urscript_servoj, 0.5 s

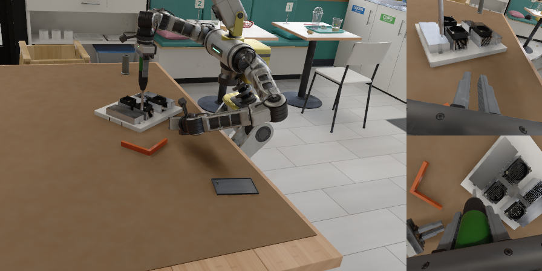R joints 108 -7 -88 57 -75 100 -114, 464 82 245, 0 0 -100, 0 -100 0, 37. L joints 35 78 -55 101 -29 64 -101, 367 229 91, 0 -94 -34, -100 1 -2, 13. Torso joints 315. Base. Camera 946 1704 818, -39 -81 -44, -92 38 11
servoj([1.8853, -0.1174, -1.5299, 0.9985, -1.3095, 1.7381, -1.9970]) # right
rq_move(169) # right
servoj([0.6143, 1.3569, -0.9645, 1.7649, -0.5022, 1.1191, -1.7576]) # left
rq_move(224) # left
set_torso([0.315])
set_base([0.000, 0.000, 0.0000])

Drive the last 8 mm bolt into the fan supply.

servoj([1.8581, -0.1134, -1.5456, 1.0102, -1.3282, 1.7100, -1.9966]) # right
rq_move(255) # right
servoj([0.6630, 1.5359, -0.9369, 1.6898, -0.8056, 1.2805, -1.7074]) # left
rq_move(234) # left
